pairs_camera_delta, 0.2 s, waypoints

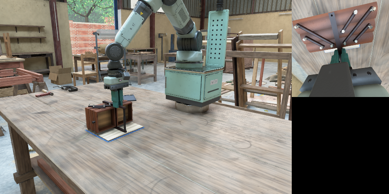R -121 31 920, 3 97 24, 70 -19 69, 11. Camera 389, -1 -97 -26

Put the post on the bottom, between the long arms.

position x=+0 y=+2 z=+1 grip=-4
